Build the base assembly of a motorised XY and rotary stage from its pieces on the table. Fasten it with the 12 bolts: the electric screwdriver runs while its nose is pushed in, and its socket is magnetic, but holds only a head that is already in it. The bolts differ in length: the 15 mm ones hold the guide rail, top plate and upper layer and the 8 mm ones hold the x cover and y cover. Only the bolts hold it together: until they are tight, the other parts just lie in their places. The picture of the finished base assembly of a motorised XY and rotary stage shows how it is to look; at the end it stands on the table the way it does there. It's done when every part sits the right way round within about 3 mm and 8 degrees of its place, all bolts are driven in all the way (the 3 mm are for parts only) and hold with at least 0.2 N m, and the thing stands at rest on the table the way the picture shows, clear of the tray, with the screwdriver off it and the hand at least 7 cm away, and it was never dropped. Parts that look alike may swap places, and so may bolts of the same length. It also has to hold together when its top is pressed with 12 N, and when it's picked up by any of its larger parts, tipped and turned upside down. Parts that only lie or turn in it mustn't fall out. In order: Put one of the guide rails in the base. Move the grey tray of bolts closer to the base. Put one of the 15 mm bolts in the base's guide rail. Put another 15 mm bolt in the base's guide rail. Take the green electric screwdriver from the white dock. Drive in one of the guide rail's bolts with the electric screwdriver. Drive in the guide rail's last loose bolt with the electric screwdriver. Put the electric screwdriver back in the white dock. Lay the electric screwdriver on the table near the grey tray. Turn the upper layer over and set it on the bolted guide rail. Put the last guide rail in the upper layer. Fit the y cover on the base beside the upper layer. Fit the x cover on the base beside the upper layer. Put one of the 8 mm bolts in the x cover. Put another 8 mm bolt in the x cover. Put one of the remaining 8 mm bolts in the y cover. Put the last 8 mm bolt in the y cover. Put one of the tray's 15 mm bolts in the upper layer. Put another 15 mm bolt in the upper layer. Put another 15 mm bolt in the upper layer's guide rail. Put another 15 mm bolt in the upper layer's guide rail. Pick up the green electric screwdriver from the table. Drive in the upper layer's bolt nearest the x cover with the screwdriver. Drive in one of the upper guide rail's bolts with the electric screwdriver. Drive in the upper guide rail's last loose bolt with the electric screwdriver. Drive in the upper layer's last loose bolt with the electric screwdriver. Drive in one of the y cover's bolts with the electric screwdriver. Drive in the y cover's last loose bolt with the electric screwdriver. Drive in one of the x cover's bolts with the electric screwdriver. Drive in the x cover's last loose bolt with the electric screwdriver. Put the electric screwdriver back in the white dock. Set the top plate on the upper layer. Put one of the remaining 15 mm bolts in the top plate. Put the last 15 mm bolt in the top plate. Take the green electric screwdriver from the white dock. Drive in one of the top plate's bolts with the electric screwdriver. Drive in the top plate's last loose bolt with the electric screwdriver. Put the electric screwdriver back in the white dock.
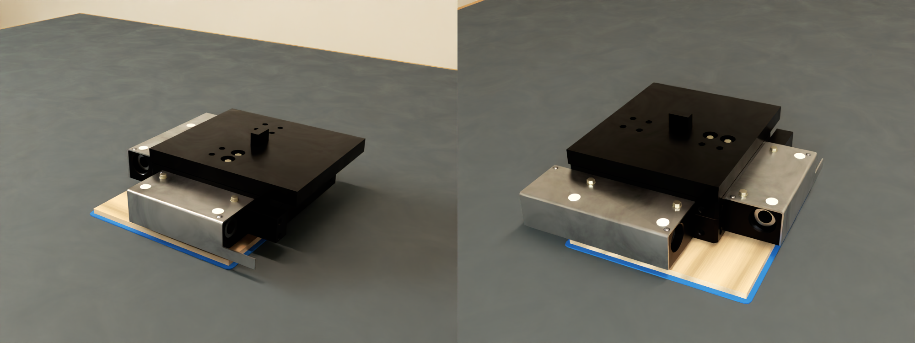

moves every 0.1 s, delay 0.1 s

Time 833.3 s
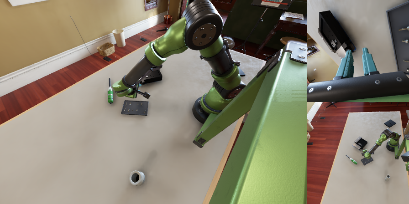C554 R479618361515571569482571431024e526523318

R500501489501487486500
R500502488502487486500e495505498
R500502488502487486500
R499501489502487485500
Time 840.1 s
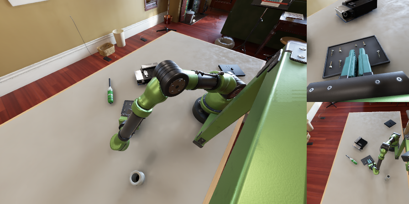C554 R477630332516538591599500483010e512548303

R501501500
R501501501
hold
R501501501
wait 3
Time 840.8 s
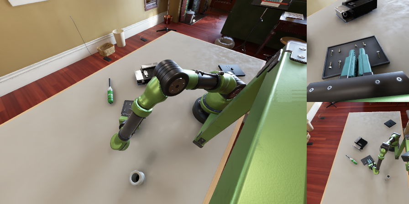C554 R478630333515538591599500483010e512548304

hold
Re502501493
hold
hold
hold
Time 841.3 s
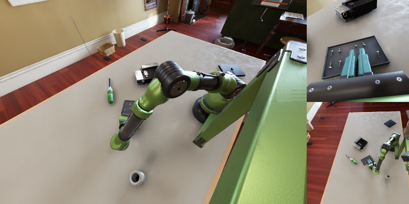C554 R478630333516538591599500483010e513548302

R500501500500500500490
hold
hold
hold
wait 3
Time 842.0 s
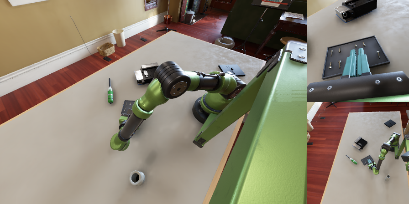C554 R478630333516537591599500483006e513548302

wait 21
R500499500
R501496502499500500500e499495509
R502489506498500501500e500487518
R503484512496501502500
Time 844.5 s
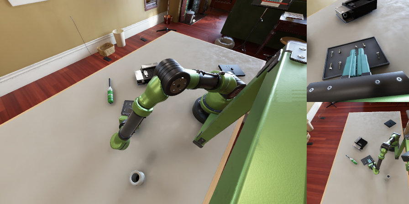C554 R478627334515539591599500483006e512545306

R505481520492501503500e509470529
R507481528489501504500
R508484535487502505500
R509487539486502505500
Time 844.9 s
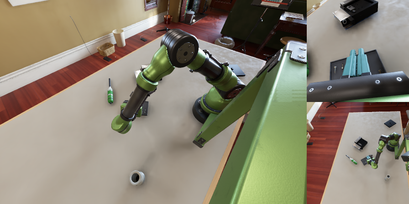C554 R480620343514551585598503482006e516534316

R510489540485502505500
R510491540485502506500
R510493541484502506500
R511494541484502506500
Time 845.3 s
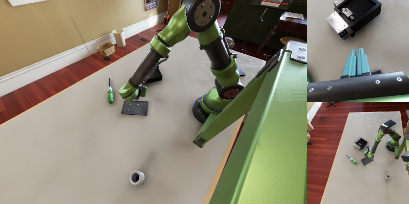C554 R485616361511570570597507478006e528520333

R511494541484502505500
R510495541484503505500
R511495541484503505500
R511495541484503505500
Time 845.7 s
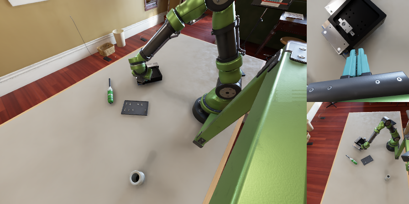C554 R489614380507586550596508472006e542513344

R510496541485503505500
R510497541485503505500
R511498541484502504500
R511499540484502504500
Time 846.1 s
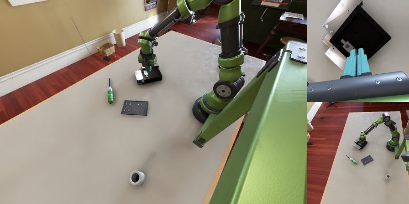C554 R494612398502596528594508466006e550512355

R511501540484503504500
R510504540484503504500
R510508537485503504500
R509512532487502503500
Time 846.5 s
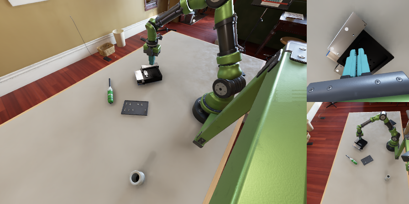C554 R499613416497600504592504460006e555518370

R507514524491501502500
R504514516494501501500
R502511508
R500508503499500500500
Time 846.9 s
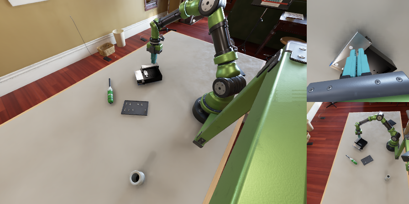C554 R502619425495599491591501458006e556527382

R500505501
R500502500e503502503
hold
R500500500
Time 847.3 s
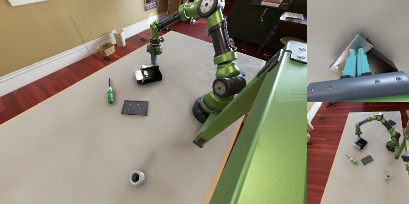C554 R502620426495599490591501458006e556529384

hold
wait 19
R500501500
R500502500
R500504500
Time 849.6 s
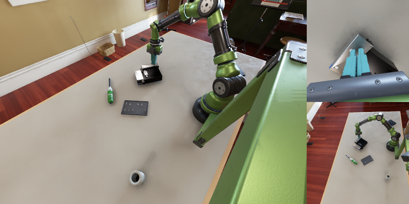C554 R502621426495599490591501458006e556529384

R500504500
R500503500
R500502500
hold
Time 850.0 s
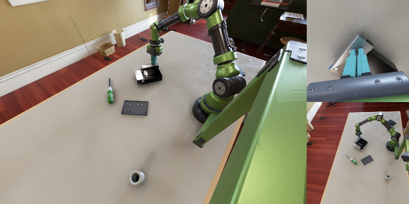C554 R502622426495599490591501458006e556530384

hold
hold
hold
hold
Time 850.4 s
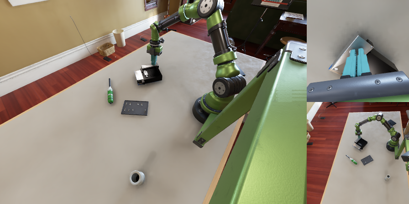C554 R502622426495599490591501458006e556530384

hold
hold
R500500500
R500497500
R500495500
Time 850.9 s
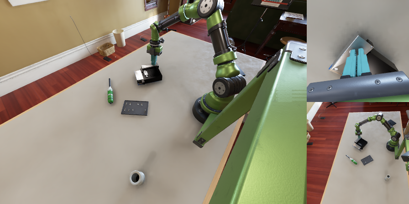C554 R502622426495599490591501458006e556530384

R500496500
hold
hold
hold
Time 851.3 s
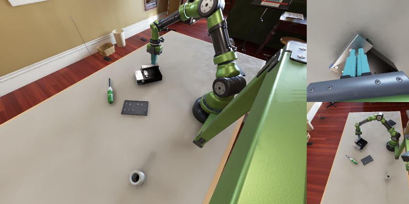C554 R502620426495599490591501458006e556529384

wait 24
R500501500499500501500
R501502500
R501502500500500501500
hold
hold
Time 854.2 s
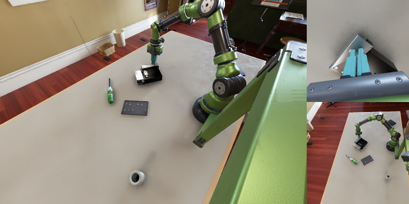C554 R502621426493599490591502458006e557530384

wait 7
R500502500
R500504500
R500504500
hold
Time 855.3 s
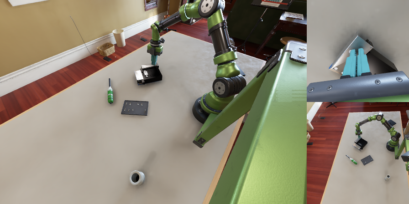C554 R502622426493599490591502458006e557530384

hold
hold
hold
hold
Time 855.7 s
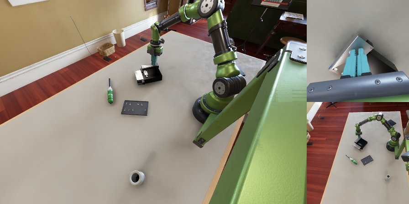C554 R502622426493599490591502458006e556530385

hold
hold
R500500500500500500514
R500500500500500500504
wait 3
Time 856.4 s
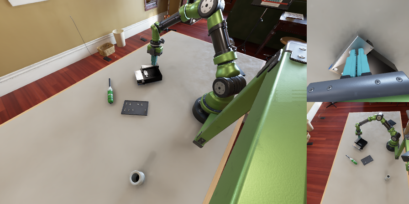C554 R502622426493599490591502458007e557530385

hold
hold
hold
hold
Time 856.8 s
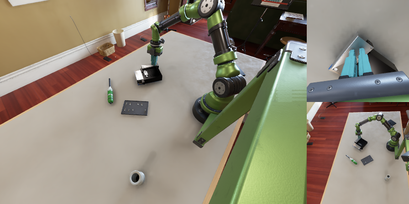C554 R502622426493599490591502458010e557530385

hold
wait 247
R500499500
R500497500
R500494500
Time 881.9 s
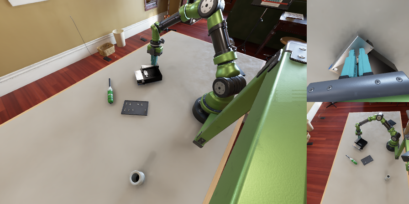C554 R502622426493599490591502458010e557530385

R500491500
R500488498
R499486495502500500500
R497487488506499500500
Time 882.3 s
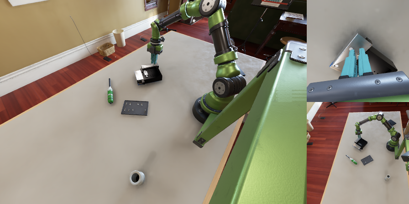C554 R502618425493599490591502458010e557528383

R494489481509497499500
R492491474512497498500
R491494467515496498514
R490497464516496498500
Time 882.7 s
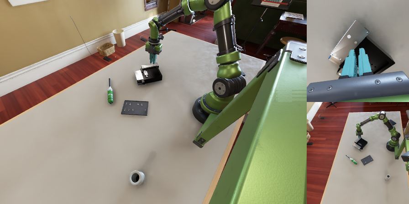C554 R499613417495600503592506461010e557520374

R490499463517496497500
R490501463517495497500
R489502463517495497500
R489502463516496497500
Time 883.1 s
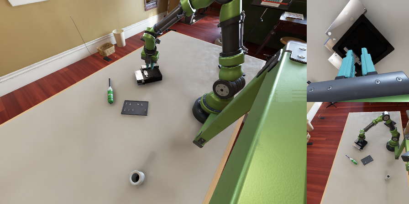C554 R495613401497596528595512470024e553512358

R490502463516497496500
R490503463517497496500
R490503462517497496500
R490503463517497496500
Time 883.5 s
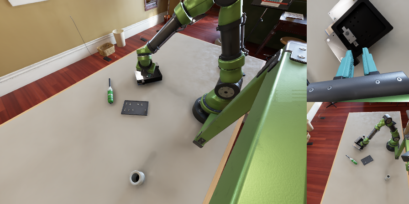C554 R490614384499586551597513479024e546511346

R490504464516497495500
R489505463516497495500
R489505463517497495500
R490506463517497494500
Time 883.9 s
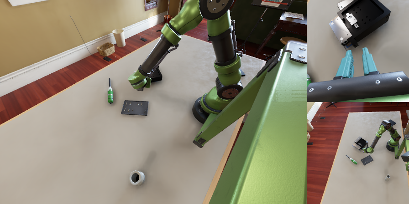C554 R486616368502570571599510487024e534516336

R491507462516498494500
R491509463515498495500
R491512467514498495500
R493514474511499496500
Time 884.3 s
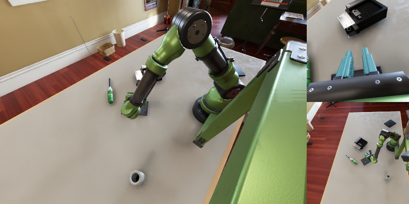C554 R481619349504548588600504493024e519531317

R495514482508499497500
R497512490505499498500e489518493
R498509496
hold
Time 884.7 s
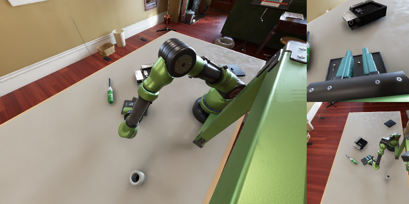C554 R479625342505538592600501495024e514539311

R500501500
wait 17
R500500500500500500486
R500501500
R500501500500501500500
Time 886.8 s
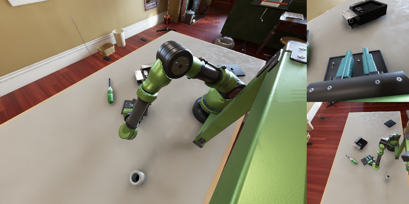C554 R479626342505538592600501495024e514540312

R499502501500502500500
R499503501500502500500
R500503501500502500500
R500503501500502500500
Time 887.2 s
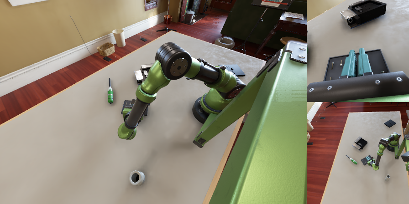C554 R479627342507538592600501493010e513541312

R499503501500502500500
R499503501500502500500
R500503501500502500500
R500504500
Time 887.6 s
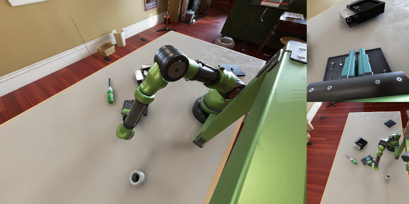C554 R478628343509538592599501489010e512542312

R500504500
R500503500
R500503500
hold
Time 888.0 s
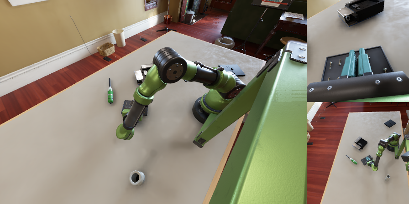C554 R478629343510538592599500488010e511544312

hold
hold
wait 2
Re507499480
hold
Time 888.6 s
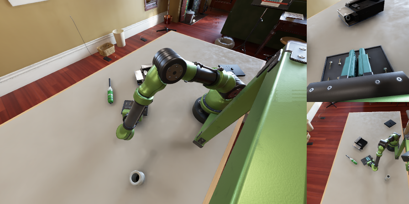C554 R478630343511538592599500488010e512544308

hold
hold
R500501500500500500490
hold
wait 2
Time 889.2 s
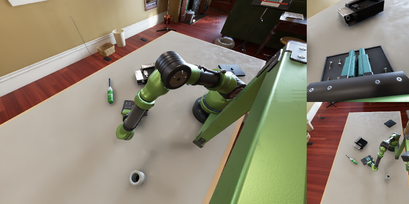C554 R478630343511538592599500488010e513544306

hold
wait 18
R500500500
R500497500499500500500e500496506
R500493504497500501500e501490515
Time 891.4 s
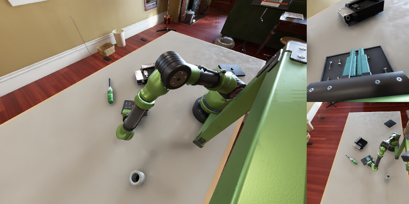C554 R478630343511538592599500488006e513544306

R499488510495500501500
R499485518492500501500
R499485526488500502500
R499486531485501503500
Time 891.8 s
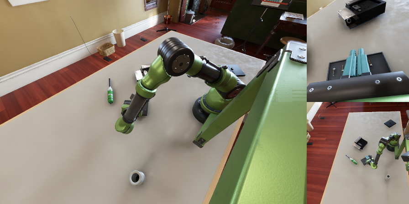C554 R478625347510545589599501489006e515537314

R499488534483501503500
R499490535483500502500
R499491536483500502500
R499493535482501503500
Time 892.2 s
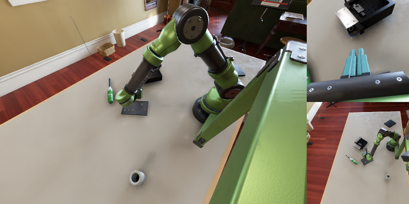C554 R477619364508568573599502488006e526522334

R500494535482501503500
R499494535483500503500
R499494534483500503500
R499494534482501503500
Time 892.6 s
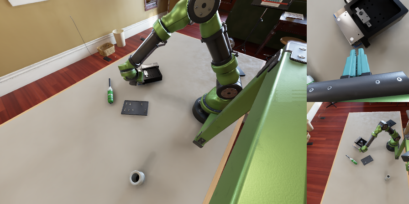C554 R477617378506583555599502486006e533518344

R499495534482501503500
R499497534482501503500
R498499534483501502500
R499502533483500502500
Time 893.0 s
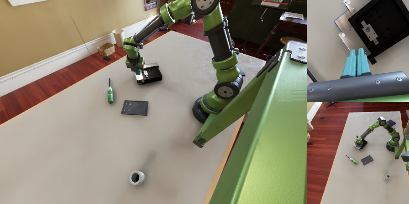C554 R477614393503595530599502484006e539519358

R500505531484500502500
R500507526487500502500
R500509519490500502500
R499509511494500501500
